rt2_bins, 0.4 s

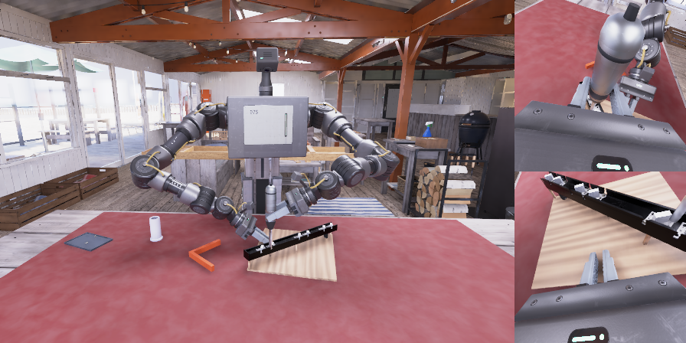R 402 -43 21, 21 79 -58, 97 -26 0, 11. L 513 -50 171, -8 -88 -47, -100 9 0, 35. Base. Camera 1359 -188 527, -96 11 -24, 11 99 0

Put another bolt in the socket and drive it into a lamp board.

0 128 128 128 128 128 128 230 128 128 124 128 128 128 254 128 128 128
